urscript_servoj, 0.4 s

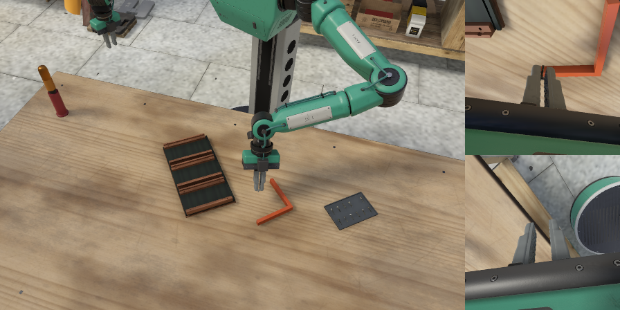R joints 45 83 -54 122 -99 85 130, 431 -440 160, 0 0 -100, -100 5 0, 18. L joints 66 68 -88 110 49 -71 97, 569 431 83, 34 24 -91, -71 70 -8, 6. Torso joints 644. Base. Camera 1186 827 1122, -49 -40 -77, -64 77 0
servoj([0.7825, 1.4553, -0.9494, 2.1230, -1.7329, 1.4780, 2.2707]) # right
rq_move(213) # right
servoj([1.1576, 1.1837, -1.5317, 1.9160, 0.8490, -1.2473, 1.7016]) # left
rq_move(241) # left
set_torso([0.644])
set_base([0.000, 0.000, 0.0000])

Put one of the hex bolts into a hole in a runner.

servoj([0.7844, 1.4579, -0.9476, 2.1260, -1.7295, 1.4800, 2.2716]) # right
servoj([1.1632, 0.9282, -1.6152, 1.8603, 0.5066, -1.4467, 1.8795]) # left
rq_move(243) # left
set_torso([0.642])
